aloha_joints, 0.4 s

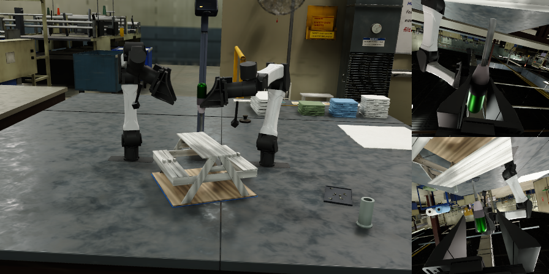R joints 18 -9 83 73 31 -52, 285 -93 314, 1 90 -44, -100 1 1, 66. L joints 27 -20 117 5 33 -10, 302 21 305, 9 -99 -11, 100 9 0, 36. Camera 1751 82 589, -96 -3 -27, -4 100 3
[0.469, -0.341, 2.034, 0.089, 0.568, -0.179, 0.47, 0.314, -0.164, 1.456, 1.274, 0.550, -0.907, 0.88]

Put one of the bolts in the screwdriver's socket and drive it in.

[0.535, -0.324, 2.016, 0.089, 0.559, -0.189, 0.34, 0.340, -0.164, 1.456, 1.236, 0.548, -0.877, 0.88]
